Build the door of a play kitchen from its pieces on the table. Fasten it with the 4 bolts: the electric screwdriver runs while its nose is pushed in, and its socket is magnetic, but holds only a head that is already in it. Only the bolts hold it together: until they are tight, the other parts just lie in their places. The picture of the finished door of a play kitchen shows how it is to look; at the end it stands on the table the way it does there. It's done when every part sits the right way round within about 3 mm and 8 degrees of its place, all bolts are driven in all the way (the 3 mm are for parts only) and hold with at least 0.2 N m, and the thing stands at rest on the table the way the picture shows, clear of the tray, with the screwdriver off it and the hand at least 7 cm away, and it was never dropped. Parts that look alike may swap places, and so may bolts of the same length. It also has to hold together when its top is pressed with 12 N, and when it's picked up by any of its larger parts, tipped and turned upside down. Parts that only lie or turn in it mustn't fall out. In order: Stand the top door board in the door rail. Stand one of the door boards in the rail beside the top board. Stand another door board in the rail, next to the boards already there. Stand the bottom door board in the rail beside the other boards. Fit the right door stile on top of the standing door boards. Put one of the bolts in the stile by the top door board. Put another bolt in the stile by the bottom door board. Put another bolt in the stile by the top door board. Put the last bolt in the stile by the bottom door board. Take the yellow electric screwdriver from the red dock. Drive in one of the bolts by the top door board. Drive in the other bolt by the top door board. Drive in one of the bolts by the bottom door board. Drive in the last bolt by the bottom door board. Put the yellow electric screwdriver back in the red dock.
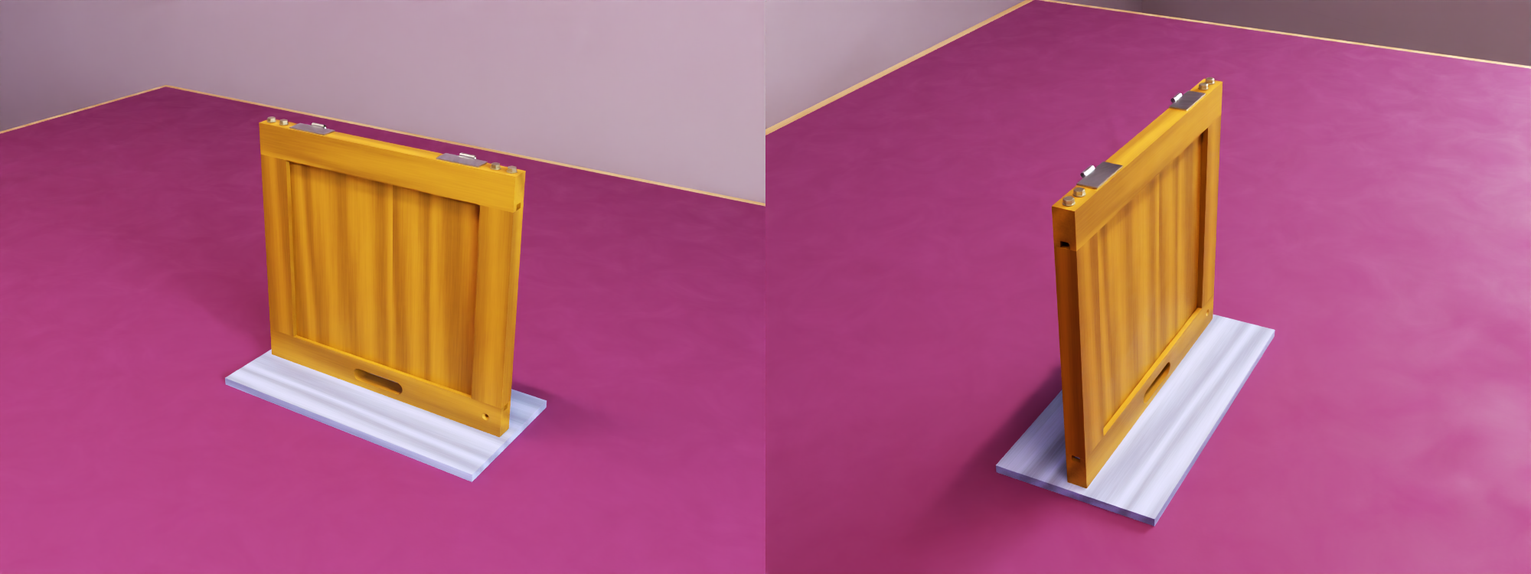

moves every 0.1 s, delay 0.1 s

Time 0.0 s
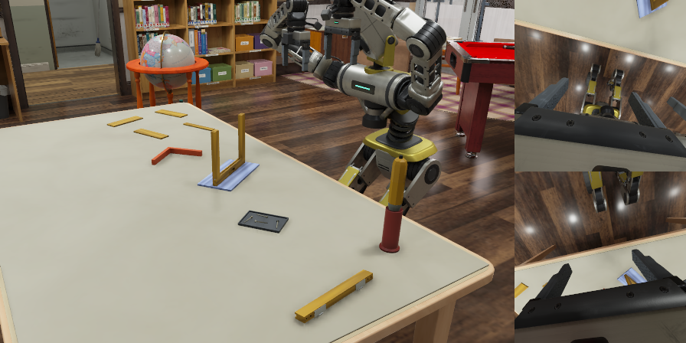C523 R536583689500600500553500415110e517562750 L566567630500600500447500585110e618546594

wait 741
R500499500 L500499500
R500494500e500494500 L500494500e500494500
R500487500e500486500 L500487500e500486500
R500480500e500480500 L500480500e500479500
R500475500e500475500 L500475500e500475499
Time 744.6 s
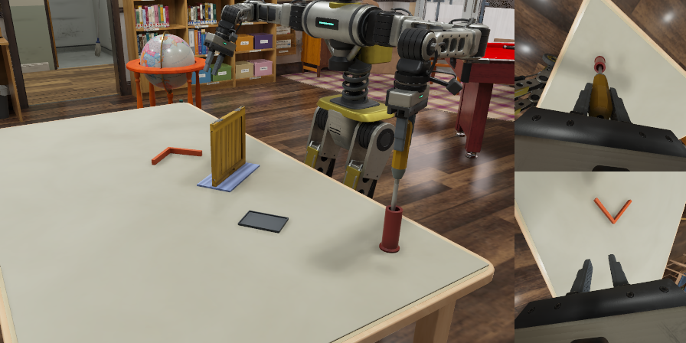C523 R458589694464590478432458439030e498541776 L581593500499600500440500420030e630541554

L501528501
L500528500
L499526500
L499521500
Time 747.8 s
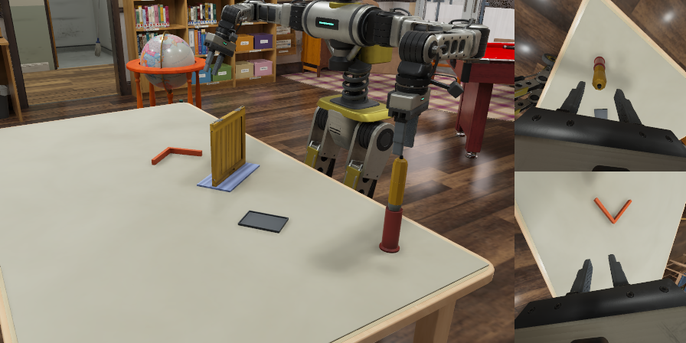C523 R458589694464590478432458439030e497541776 L581591500499600501440500420054e630541554

hold
hold
hold
hold
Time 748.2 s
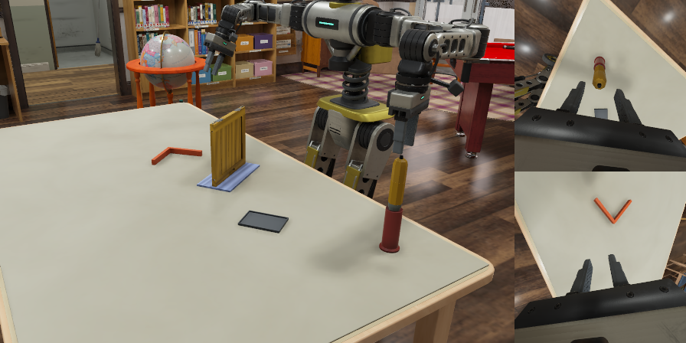C523 R458589694464590478432458439030e497541776 L581591500499600501440500420054e630541554

hold
hold
hold
hold
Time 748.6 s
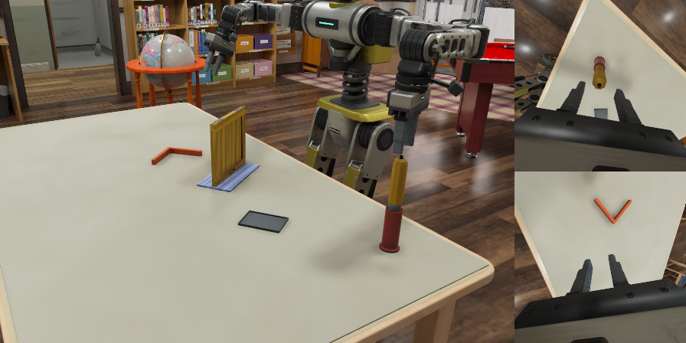C523 R458589694464590478432458439030e498541776 L581591500499600501440500420054e630541554

done
